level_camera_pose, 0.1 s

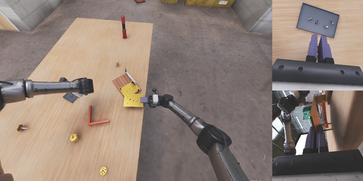R 40 668 309, -100 0 3, 0 100 1, 3. L -378 595 347, -66 70 28, 38 -1 93, 6. Base. Head 8 60. Camera 708, 0 87 50, 100 0 0
R510667327400500503500600501003 L406649337434570528538499593006 B500500500 E500500

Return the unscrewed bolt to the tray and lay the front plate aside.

R510667327400500503500600501000 L399648337443564551565499576004
